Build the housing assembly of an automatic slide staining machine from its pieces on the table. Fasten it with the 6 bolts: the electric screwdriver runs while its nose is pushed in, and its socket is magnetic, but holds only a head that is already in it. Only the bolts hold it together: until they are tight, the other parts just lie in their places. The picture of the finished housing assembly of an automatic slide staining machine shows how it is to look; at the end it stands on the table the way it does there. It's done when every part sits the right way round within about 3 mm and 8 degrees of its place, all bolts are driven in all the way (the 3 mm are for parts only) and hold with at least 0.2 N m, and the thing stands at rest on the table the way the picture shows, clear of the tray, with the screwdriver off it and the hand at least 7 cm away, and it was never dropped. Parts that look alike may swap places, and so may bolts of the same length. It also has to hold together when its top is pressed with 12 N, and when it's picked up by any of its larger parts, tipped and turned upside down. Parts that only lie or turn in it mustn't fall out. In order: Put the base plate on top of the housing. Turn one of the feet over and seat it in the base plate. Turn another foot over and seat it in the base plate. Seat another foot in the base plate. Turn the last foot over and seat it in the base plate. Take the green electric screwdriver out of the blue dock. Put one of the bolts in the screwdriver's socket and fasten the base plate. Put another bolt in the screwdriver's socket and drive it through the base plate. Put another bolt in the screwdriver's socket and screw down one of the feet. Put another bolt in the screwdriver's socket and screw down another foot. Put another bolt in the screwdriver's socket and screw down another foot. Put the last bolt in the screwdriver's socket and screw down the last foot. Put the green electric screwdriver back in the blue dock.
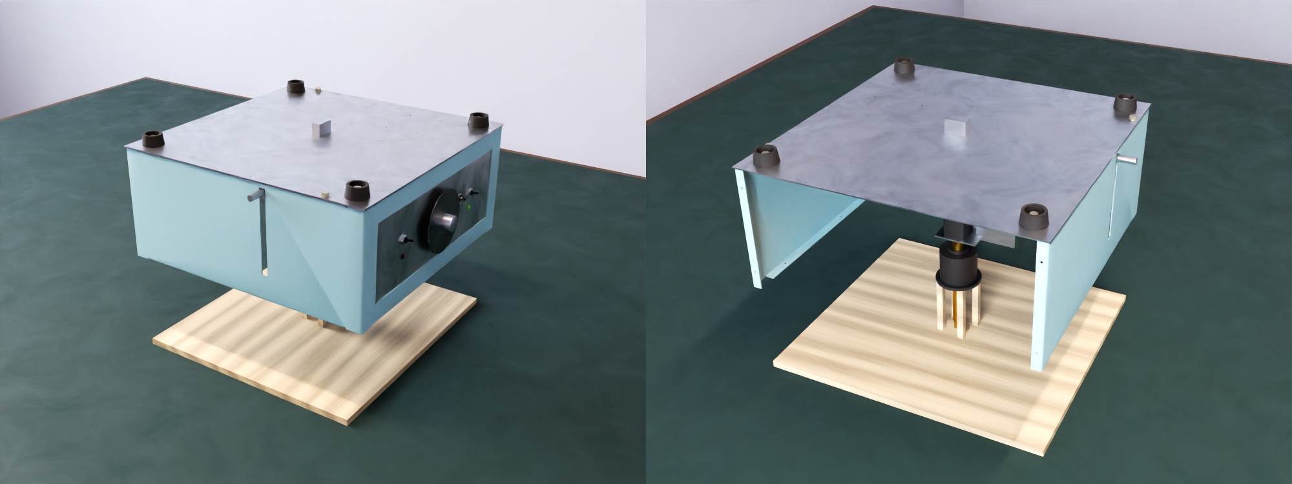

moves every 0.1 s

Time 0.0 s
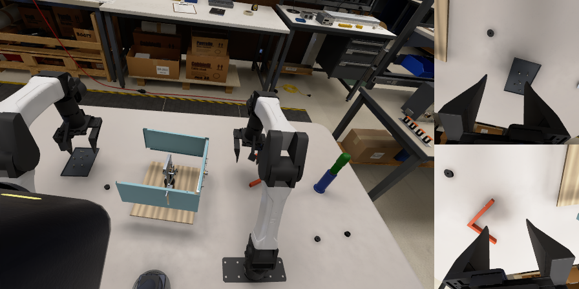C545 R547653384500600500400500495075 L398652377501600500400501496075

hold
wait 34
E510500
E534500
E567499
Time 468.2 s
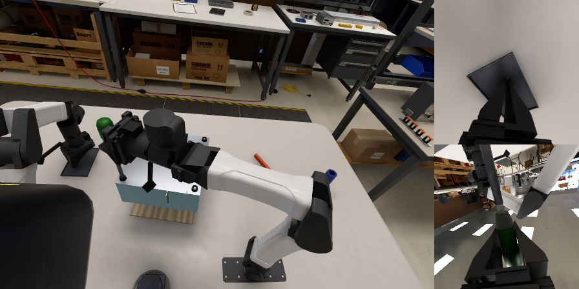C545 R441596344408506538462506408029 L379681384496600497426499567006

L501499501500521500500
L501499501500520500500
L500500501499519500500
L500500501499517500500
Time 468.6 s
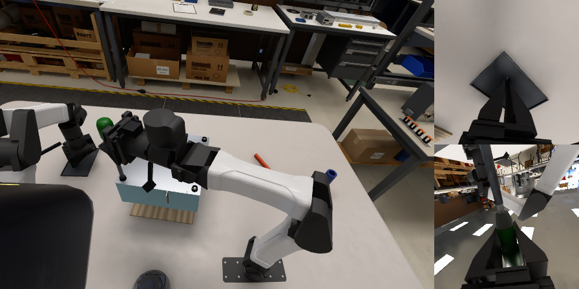C545 R441596344408506538462506408029 L379680384495600498446499584006

L500501501500513500500
L500501500500508500514
L500501500500504500508
hold
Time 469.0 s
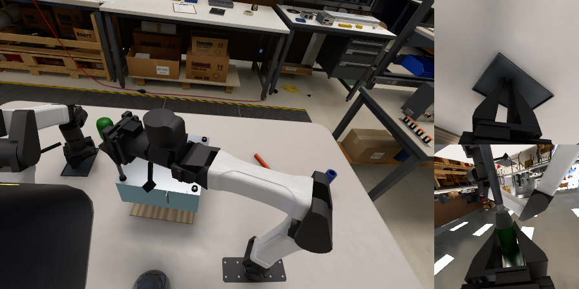C545 R441596344408506538462506408029 L379681384495600498457500590014

L500498501
L500494500
L499489500
L499484500
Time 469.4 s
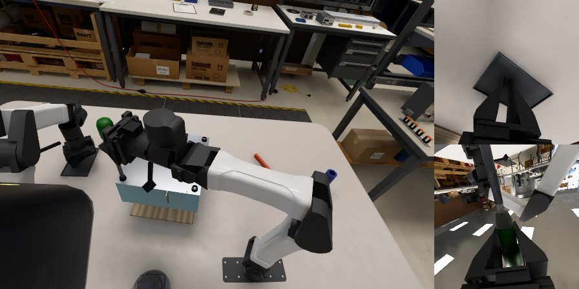C545 R441596344408506538462506408029 L379680384495600498457500590014

L500484500
L500487500
L500492500500493500500
L501496501501482500500
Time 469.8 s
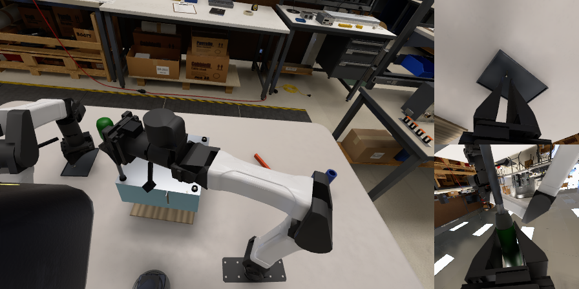C545 R441596344408506538462506408029 L379674384495600498455500589014

L501499500501469501500
L500500500502457501500
L500500500502450501500
L500500500502447501500
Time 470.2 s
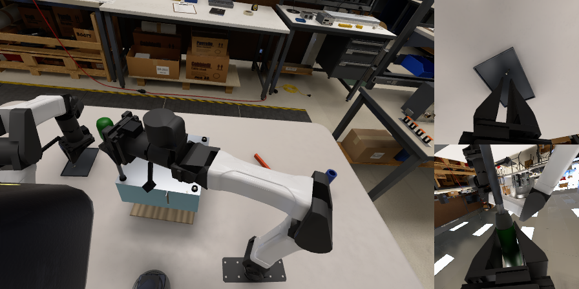C545 R441596344408506538462506408029 L379674384495600498418497556014

L500500500502448501500
L500500500503447501500
L500500500503447501500
L500500499502447501500
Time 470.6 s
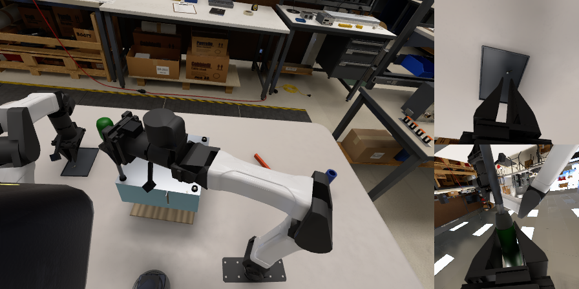C545 R441596344408506538462506408029 L379674384495600498400495491014

L500500500502447501500
L500500500502448501500
L500500500502448501500
L500499500503448501500
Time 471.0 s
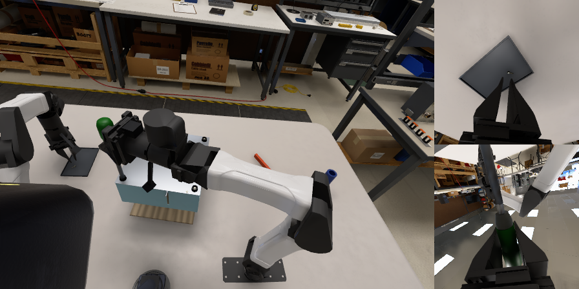C545 R441596344408506538462506408029 L379674384496600498429495430014

L500500500503447501500
L500500500502448501500
L500500500502448501500
L499499500502447501500
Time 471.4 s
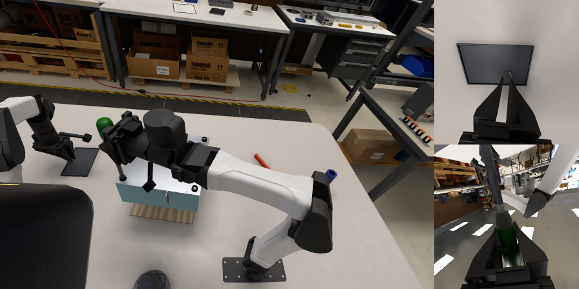C545 R441596344408506538462506408029 L379674384496600497490497401014

L499499500503453501500
L499500500502462501500
L499501498501476501500
L497504496500488500500
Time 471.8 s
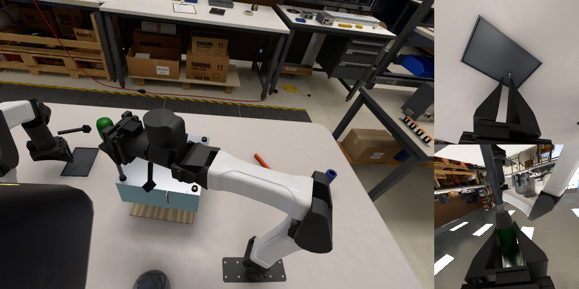C545 R441596344408506538462506408029 L379674384495600498540500408014

L497505494
L496506493
L497504494
hold
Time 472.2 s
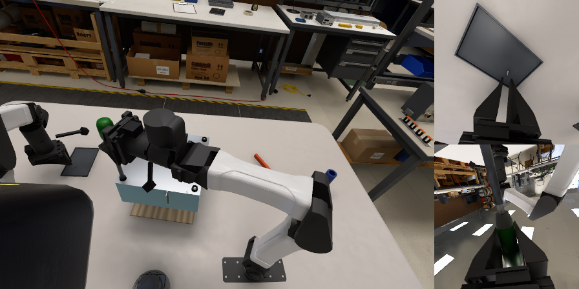C545 R441596344408506538462506408029 L378676381496600497543499410014

hold
L500500500500500500500
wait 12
R499496501500500501500 L500501501500499500500
R498485501502500505500 L500504501500497500500
R498478500503500506500 L499508500500495500500
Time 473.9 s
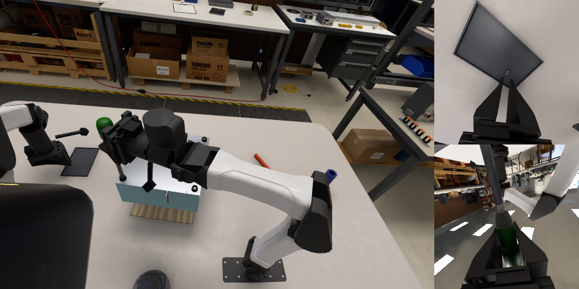C545 R441596344408506538462506408029 L378677381496600497543499410014

R498475501 L500512499500494500500
R499471501 L501513499500495500500
R499469500 L500511500
R498468500 L500508500500498500500
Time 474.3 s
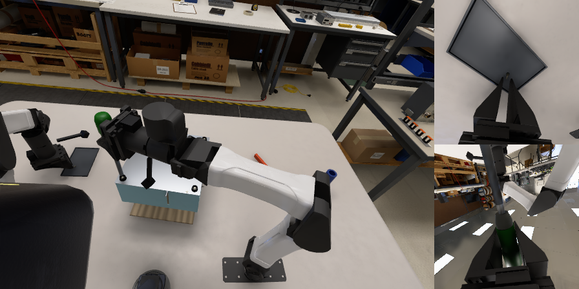C545 R441592344408505538462506408029 L378681381496600497549499413014

R498467500502500506500 L500506501
R499468499
R499472500 L500502500
R499478501
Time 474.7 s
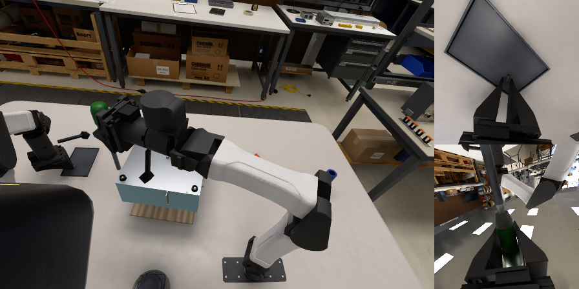C545 R441585344408505538462506408029 L378682381496600497550499413014

hold
R499485500
L500501500500500500486
hold
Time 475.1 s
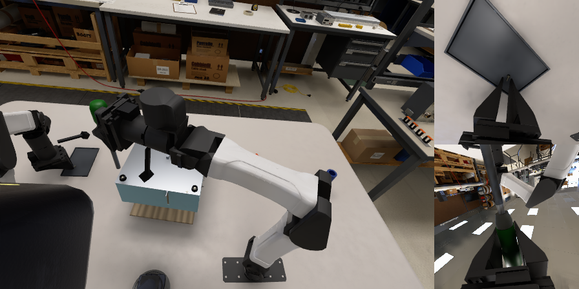C545 R441584344408504538462506408029 L378682381496600497550499413014

hold
hold
hold
hold
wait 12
